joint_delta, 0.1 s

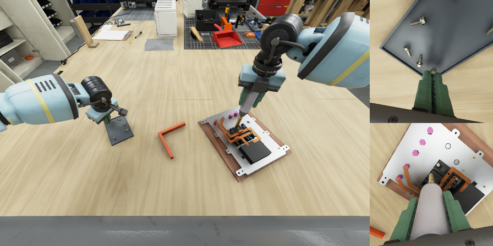R joints 122 40 -88 93 -87 94 68, 549 -220 186, 0 0 -100, -26 -96 0, 36. L joints 111 45 -101 86 -114 80 -70, 592 352 31, 15 31 -94, -89 45 0, 3. Torso joints 384. Base. Head 0 52. Camera 198 0 519, 61 0 -79, 0 -100 0

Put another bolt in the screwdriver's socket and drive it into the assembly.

R501501501501501500501484 L505502502503503506498497 B500500500
